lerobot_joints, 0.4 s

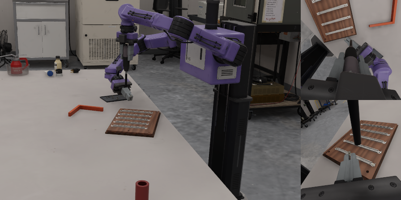R joints 70 56 85 100 -14 -57 99, 444 -74 74, -15 91 -39, 99 17 0, 3. L joints 113 3 86 76 75 114 -110, 464 -77 278, 0 0 -100, 58 -81 0, 32. Torso joints 686. Base. Camera 1130 1771 667, -38 -88 -29, -92 39 4
{"right_j1.pos": 69.9, "right_j2.pos": 56.4, "right_j3.pos": 84.6, "right_j4.pos": 100.1, "right_j5.pos": -14.2, "right_j6.pos": -57.2, "right_j7.pos": 98.7, "right_grip.pos": 3, "left_j1.pos": 113.5, "left_j2.pos": 3.4, "left_j3.pos": 86.0, "left_j4.pos": 76.0, "left_j5.pos": 75.4, "left_j6.pos": 114.4, "left_j7.pos": -109.8, "left_grip.pos": 34, "t1.pos": 686.0, "forward.pos": 0.0, "left.pos": 0.0, "turn_left.pos": 0.0}

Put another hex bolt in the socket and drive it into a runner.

{"right_j1.pos": 65.2, "right_j2.pos": 57.5, "right_j3.pos": 90.5, "right_j4.pos": 94.8, "right_j5.pos": -3.9, "right_j6.pos": -67.4, "right_j7.pos": 95.8, "right_grip.pos": 6, "left_j1.pos": 115.3, "left_j2.pos": 2.1, "left_j3.pos": 86.8, "left_j4.pos": 75.1, "left_j5.pos": 76.1, "left_j6.pos": 116.0, "left_j7.pos": -110.3, "left_grip.pos": 23, "t1.pos": 689.6, "forward.pos": 0.0, "left.pos": 0.0, "turn_left.pos": 0.0}
